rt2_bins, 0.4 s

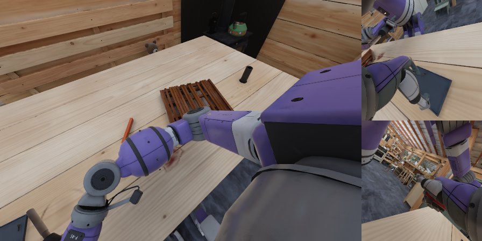R 174 202 91, -37 46 -81, -53 61 59, 0, tips 67 94 80, 21 33 69, 5 34 69, -11 32 66. L 412 445 41, 7 8 -99, 68 73 11, 35, tips 16 -11 116, 16 -79 110, 6 -44 74, -10 -40 66. Base. Head -38 55. Camera 159 -45 487, 46 -36 -82, -62 -79 0

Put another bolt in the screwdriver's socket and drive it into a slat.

0 128 128 128 128 128 128 255 128 128 128 128 128 128 128 128 128 128 128 128 119 114 128 116 139 128 217 130 118 127 130 135 128 128 128 128 128 128 128 128 128 128 128 128
